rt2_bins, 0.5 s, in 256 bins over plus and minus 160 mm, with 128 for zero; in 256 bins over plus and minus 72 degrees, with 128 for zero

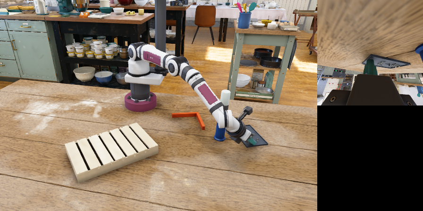R 244 549 777, -51 54 -68, -73 -68 1, 0. Camera 1113 360 1376, -86 -20 -47, -23 97 0

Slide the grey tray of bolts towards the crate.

0 163 138 129 126 126 103 255
